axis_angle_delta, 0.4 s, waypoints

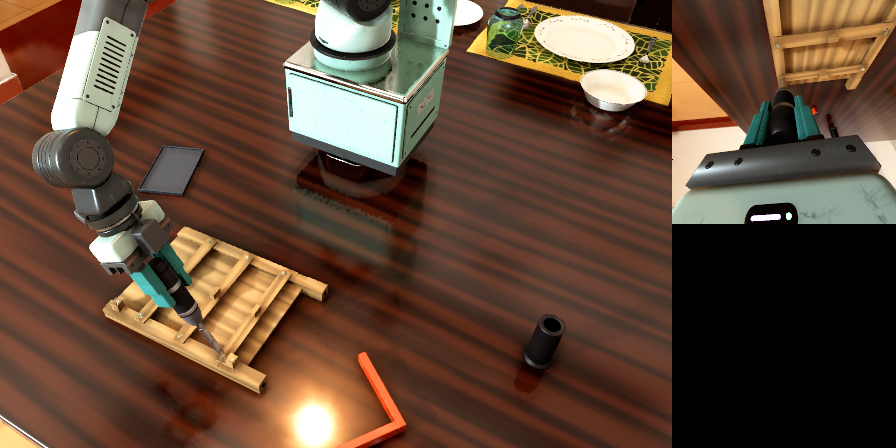R 582 -5 160, -4 43 -90, -99 -11 -1, 31. Camera 919 451 813, -61 -34 -71, -49 87 0

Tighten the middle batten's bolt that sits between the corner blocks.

position: 1.4 -0.4 2.1; rotation: -0.69 0.17 0.70 11.6; gripper: 0.0
